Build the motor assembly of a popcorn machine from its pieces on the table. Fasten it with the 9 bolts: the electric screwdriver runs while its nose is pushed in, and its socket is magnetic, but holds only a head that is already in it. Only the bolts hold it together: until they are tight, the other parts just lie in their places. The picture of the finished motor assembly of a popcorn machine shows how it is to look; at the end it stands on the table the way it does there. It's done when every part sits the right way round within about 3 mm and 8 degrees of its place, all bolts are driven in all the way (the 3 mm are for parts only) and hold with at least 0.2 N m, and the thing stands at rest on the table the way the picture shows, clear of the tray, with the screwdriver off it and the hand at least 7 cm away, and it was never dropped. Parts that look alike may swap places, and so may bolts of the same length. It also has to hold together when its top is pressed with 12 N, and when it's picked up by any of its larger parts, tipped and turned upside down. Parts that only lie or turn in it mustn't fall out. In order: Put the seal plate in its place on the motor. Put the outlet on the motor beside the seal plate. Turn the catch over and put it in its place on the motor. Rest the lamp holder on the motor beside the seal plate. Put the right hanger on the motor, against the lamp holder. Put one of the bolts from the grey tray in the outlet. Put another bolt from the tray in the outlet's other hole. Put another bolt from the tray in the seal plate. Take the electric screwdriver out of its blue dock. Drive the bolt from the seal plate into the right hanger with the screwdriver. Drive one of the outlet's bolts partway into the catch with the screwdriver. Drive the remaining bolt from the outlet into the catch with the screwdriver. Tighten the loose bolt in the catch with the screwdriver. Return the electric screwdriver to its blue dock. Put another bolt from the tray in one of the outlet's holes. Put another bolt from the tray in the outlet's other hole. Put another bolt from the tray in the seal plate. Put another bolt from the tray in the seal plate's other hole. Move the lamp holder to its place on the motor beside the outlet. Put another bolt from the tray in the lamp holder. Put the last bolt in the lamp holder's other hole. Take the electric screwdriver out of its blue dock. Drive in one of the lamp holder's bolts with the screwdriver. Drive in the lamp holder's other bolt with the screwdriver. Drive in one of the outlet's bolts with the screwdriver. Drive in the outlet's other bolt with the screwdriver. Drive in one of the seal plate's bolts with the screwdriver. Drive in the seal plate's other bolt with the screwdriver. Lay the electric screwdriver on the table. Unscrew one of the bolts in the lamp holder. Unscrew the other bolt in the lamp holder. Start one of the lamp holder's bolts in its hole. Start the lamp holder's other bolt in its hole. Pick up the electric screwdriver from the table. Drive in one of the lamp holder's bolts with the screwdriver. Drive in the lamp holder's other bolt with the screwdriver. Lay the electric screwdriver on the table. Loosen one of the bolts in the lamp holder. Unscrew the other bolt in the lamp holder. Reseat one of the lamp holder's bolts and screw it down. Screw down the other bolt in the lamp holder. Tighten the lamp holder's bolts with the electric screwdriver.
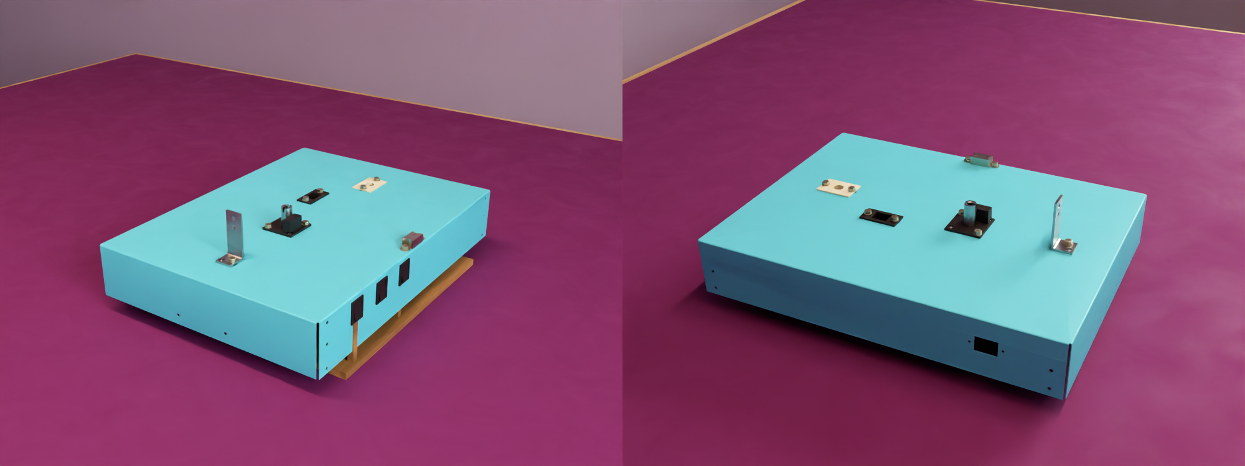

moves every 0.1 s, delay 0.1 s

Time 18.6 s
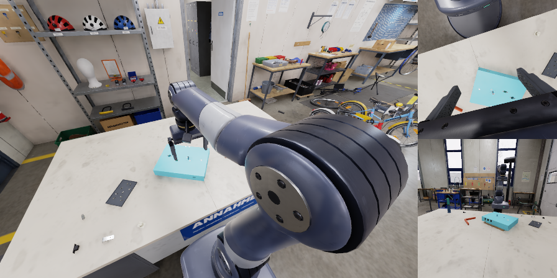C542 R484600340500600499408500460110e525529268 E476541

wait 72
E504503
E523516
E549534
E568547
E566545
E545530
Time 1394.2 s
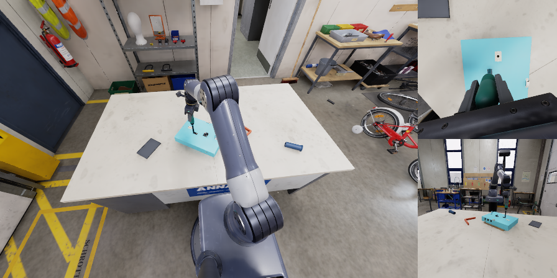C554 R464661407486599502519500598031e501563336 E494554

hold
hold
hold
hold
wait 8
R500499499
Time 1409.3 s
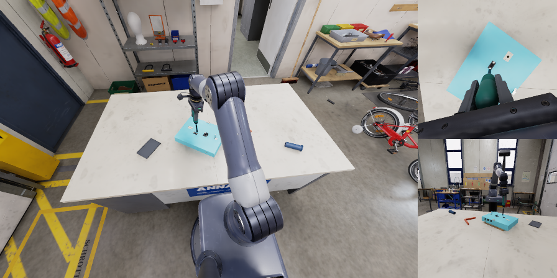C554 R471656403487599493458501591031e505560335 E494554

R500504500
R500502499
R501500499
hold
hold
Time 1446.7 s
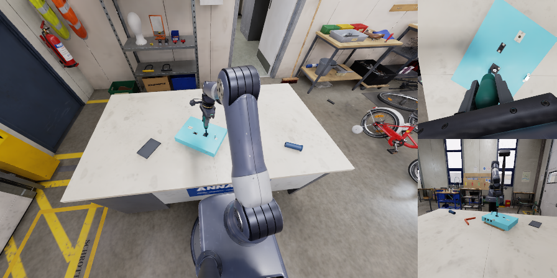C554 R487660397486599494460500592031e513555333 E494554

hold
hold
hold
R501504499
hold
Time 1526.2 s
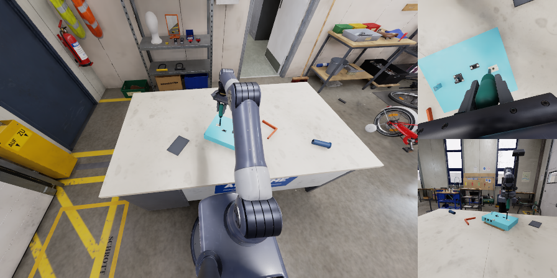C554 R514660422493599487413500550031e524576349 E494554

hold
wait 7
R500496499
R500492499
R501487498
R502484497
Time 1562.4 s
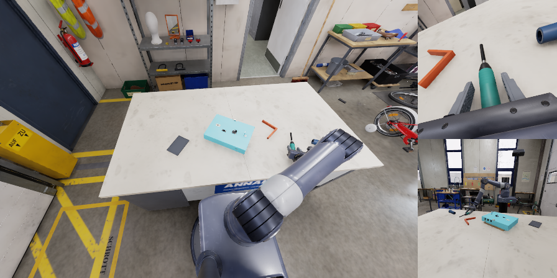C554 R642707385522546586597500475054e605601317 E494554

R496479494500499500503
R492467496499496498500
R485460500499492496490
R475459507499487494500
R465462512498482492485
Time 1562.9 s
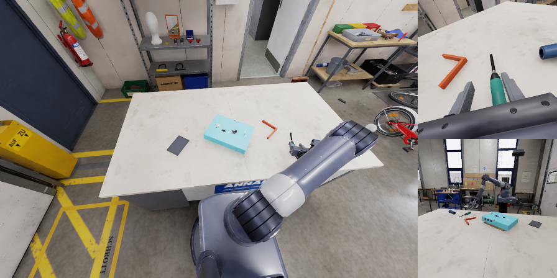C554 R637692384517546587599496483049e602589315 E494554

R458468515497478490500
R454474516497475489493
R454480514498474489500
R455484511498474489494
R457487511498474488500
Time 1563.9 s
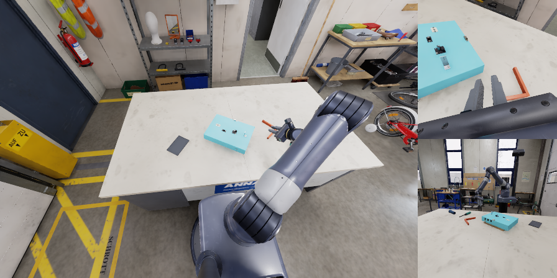C554 R589672399459559570558458570017e582567324 E494554

R464499509499475487500
R464500510499475487500
R465499509500475487500
R466498508500476488503
R467498509500476487500
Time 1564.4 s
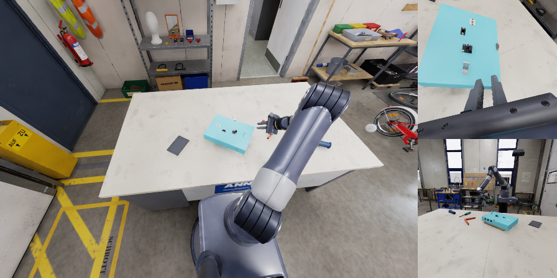C554 R572672403448570548514451586017e574566329 E494554

R468501510500476487500
R467502510500475487496
R468502510500475487500
R470501510500476486500
R470502510500476486500
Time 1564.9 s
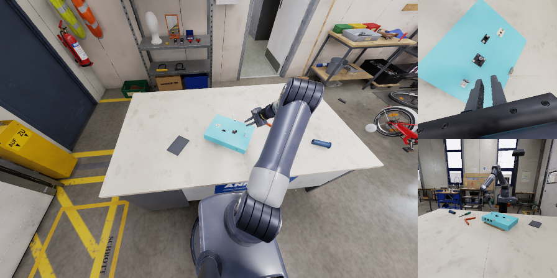C554 R555673409450584524461454580016e561566337 E494554

R469504510501476487500
R469506509501476487500
R469507509501477486500
R468507510501477486500
R467509512501476486500
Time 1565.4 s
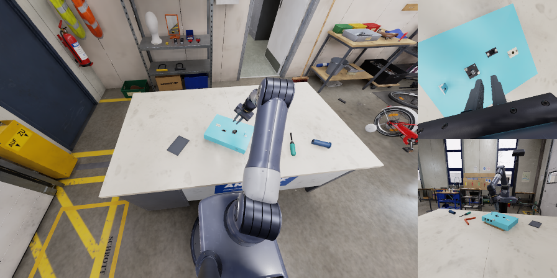C554 R538677415468594506420470552016e546569344 E494554

R467510514501476485500
R466512514502478486500
R466515514502480487500
R472518511501482489500
R480519508501487492500
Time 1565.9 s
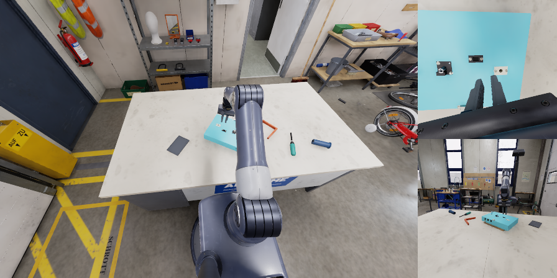C554 R519684422493600499401493512016e528579351 E494554

R489519504501492495500
R495517501
R499510500
R500502499500500500500
R501499499
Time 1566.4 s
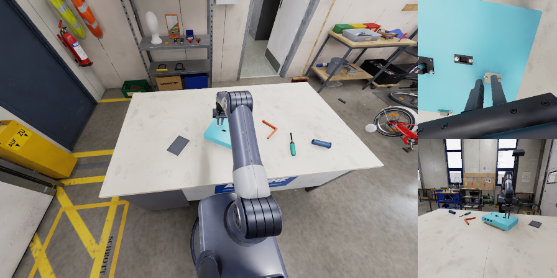C554 R515692424499600499400499502016e522588354 E494554

hold
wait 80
R500499499500500500494
R500500499
R500502499
R501502498
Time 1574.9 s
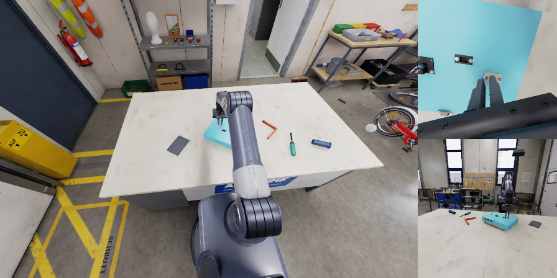C554 R515693424500600499400500502010e522588354 E494554

R501502498
R501502498
R501502497
R501502498
R501501499
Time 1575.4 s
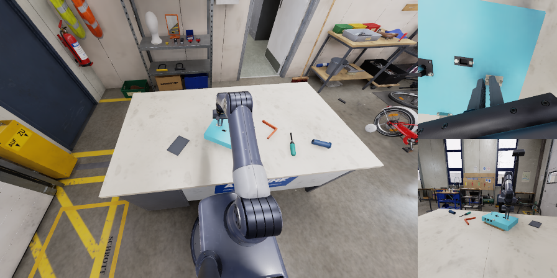C554 R515694423500600499400500502010e522588354 E494554

R501501499
hold
R501500498
R501501498
hold
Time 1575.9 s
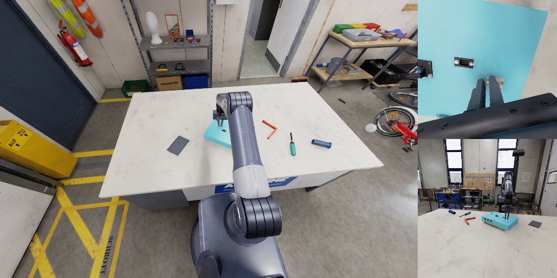C554 R516695423500600499400500502010e522588354 E494554

R500501499
hold
R500499499
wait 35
R500499500500500500490
hold
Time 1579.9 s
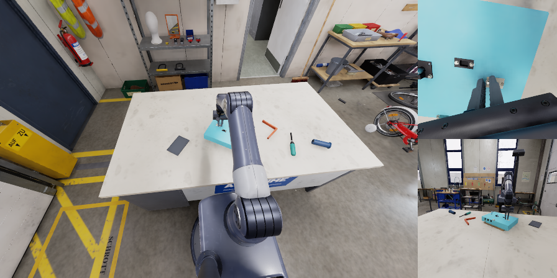C554 R516695423500600499400500502010e522588354 E494554

R501499499
hold
hold
hold
hold
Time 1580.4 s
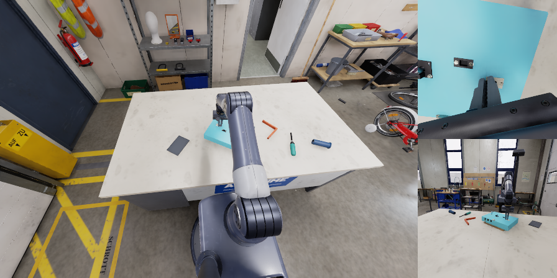C554 R515695423500600499400500502005e522588354 E494554

hold
R501499499
hold
hold
hold
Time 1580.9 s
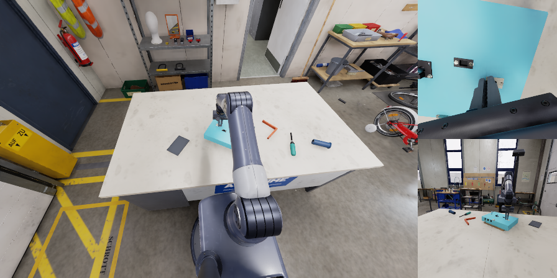C554 R515695423500600499400500502005e522588354 E494554

R501499499501498500500
R501499499501495500500
R500500499500493500500
R500500499500493500500
R500500499500495500500
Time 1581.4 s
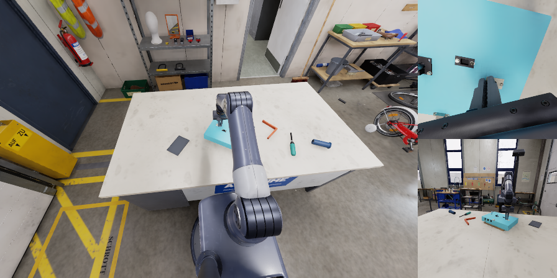C554 R515695423499600499400499494005e522588354 E494554

hold
hold
hold
hold
hold
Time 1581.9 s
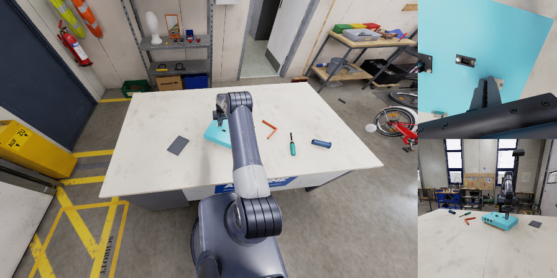C554 R515695423500600499400499492005e522588354 E494554

hold
hold
hold
hold
hold
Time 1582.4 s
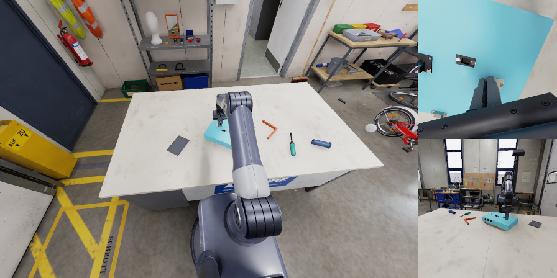C554 R515695423500600499400499492005e522588354 E494554

hold
R500500499500499500500
R500500500500496500500
R500500500500493500500
R500500500500493500500
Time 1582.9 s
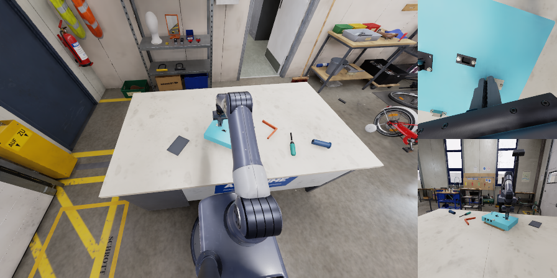C554 R515695423500600499401500487005e522588354 E494554

R499500500500494500500
hold
hold
hold
hold
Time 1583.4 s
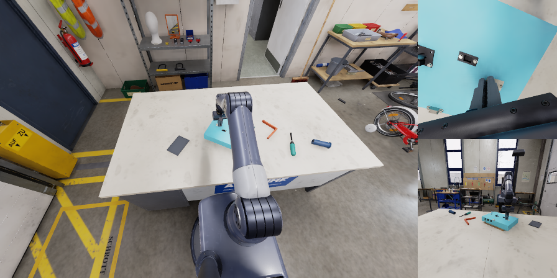C554 R515695423500600499402500482005e522589354 E494554

hold
hold
hold
hold
hold
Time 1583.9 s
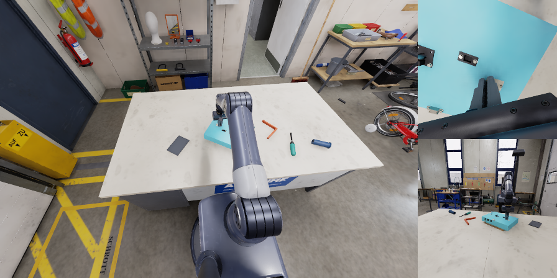C554 R515695423500600499402500481005e522589354 E494554

hold
hold
R499500500500497500500
R499500500500494500500
R499500500500493501500
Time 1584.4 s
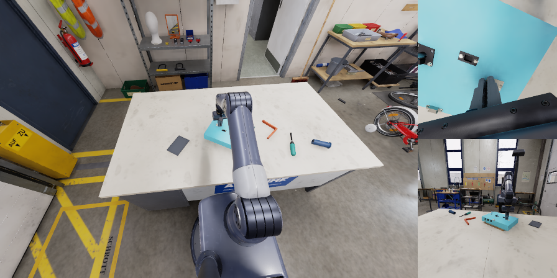C554 R515695423500600499402500479005e522589354 E494554

R499500501500493501500
hold
hold
R499500501501499500500
hold
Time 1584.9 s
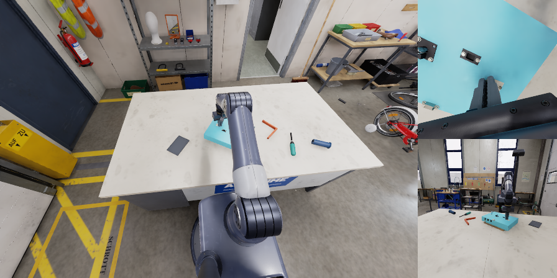C554 R515695423500600499404500471005e522589354 E494554

hold
hold
hold
hold
hold
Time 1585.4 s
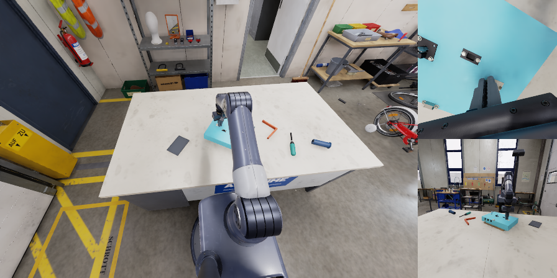C554 R515695423500600499404500471005e522589354 E494554

hold
hold
hold
R499500500501497501500
R499500500501494501500
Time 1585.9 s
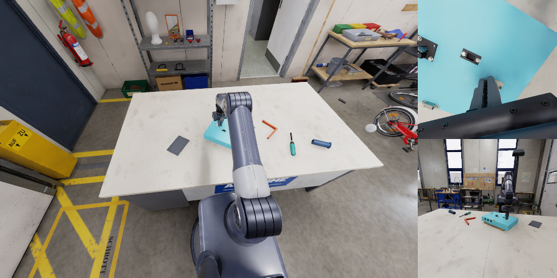C554 R515695423500600499405500470005e522589354 E494554

R499500500500493500500
R499500500500494500500
R499500500501496501500
hold
hold
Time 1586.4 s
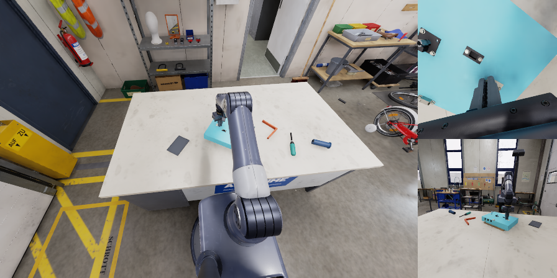C554 R515695423500600499408500461005e522589354 E494554

hold
hold
hold
hold
hold
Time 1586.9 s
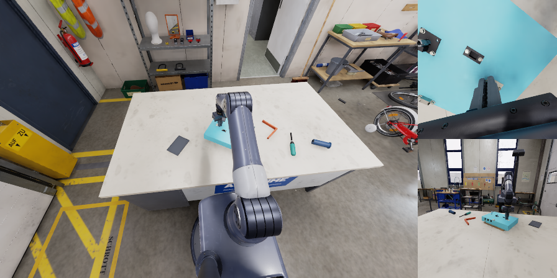C554 R515695423500600499408499461005e522589354 E494554

hold
hold
hold
R499500500500498500500
R499500500500495500500
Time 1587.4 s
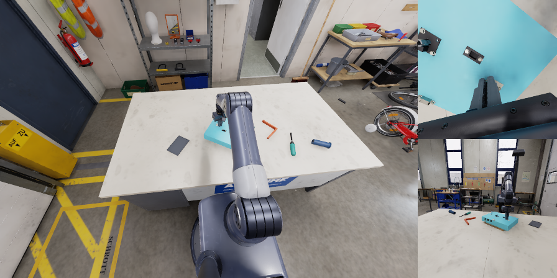C554 R515695423500600499408500460005e522589354 E494554

R500500500501493501500
R500500500501493501500
hold
R500500500500498500500
hold
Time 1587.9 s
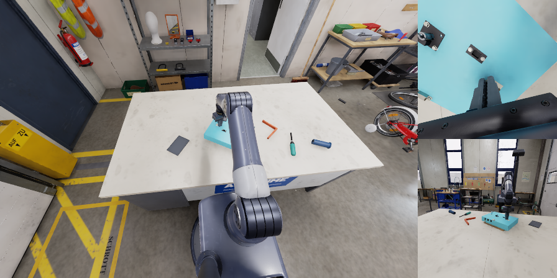C554 R515695423500600499412499452005e522589354 E494554

hold
hold
hold
hold
hold
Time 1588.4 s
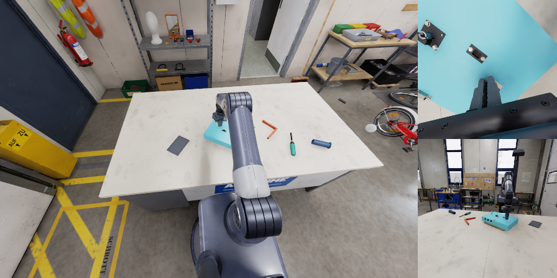C554 R515695423500600498413499451005e522589354 E494554

hold
hold
hold
hold
hold
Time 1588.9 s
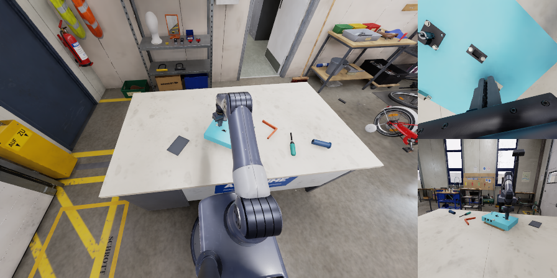C554 R515695423500600498413499451005e522589354 E494554

hold
hold
hold
hold
hold
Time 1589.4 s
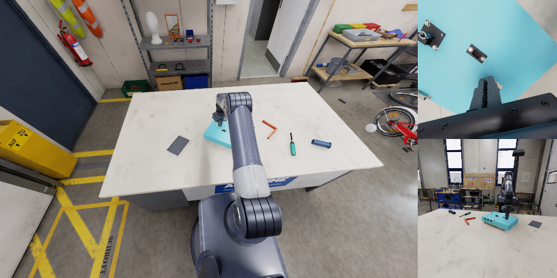C554 R515695423500600498413499452005e522589354 E494554

hold
hold
hold
hold
hold
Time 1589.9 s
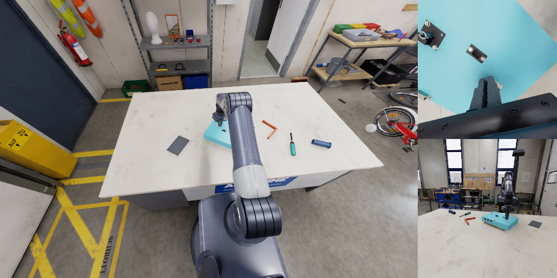C554 R515695423500600498413499452005e522589354 E494554

hold
hold
hold
hold
hold
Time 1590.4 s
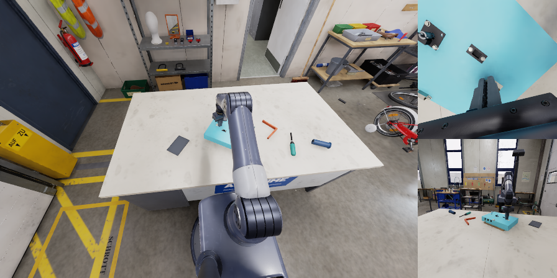C554 R515695423500600499413499452005e522589354 E494554

hold
hold
hold
hold
hold
